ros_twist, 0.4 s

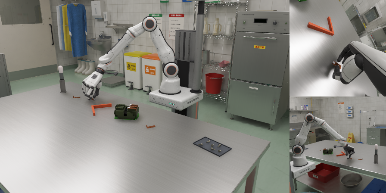R 522 -357 7, 7 -23 -97, 97 26 1, 7, tips 24 46 155, 25 87 157, 9 62 105, -14 57 94, -30 55 85. Base. Camera 1531 1021 598, -71 -62 -33, -65 76 -1

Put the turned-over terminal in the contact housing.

twist: {linear: {x: 0.000, y: 0.000, z: -0.014}, angular: {x: 0.00, y: 0.00, z: 0.00}}
gripper: {position: 0.007}
thumb: {thumb_x: 0.000, thumb_y: 0.000, thumb_z: 0.000}
index: {index_x: 0.000, index_y: 0.000, index_z: 0.000}
middle: {middle_x: 0.000, middle_y: 0.000, middle_z: 0.000}
ring: {ring_x: 0.000, ring_y: 0.000, ring_z: 0.000}
little: {little_x: 0.000, little_y: 0.000, little_z: 0.000}
cmd_vel: {linear: {x: 0.000, y: 0.000}, angular: {z: 0.000}}
